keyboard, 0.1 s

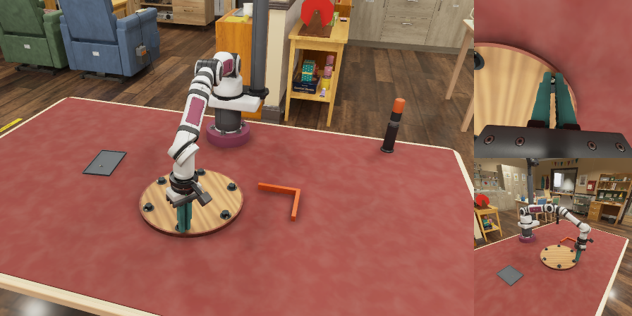R -132 692 736, -6 100 4, -79 -2 -62, 6. Camera 724, 1 54 84, 100 -1 0

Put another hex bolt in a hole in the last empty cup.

> a1 w1 x6
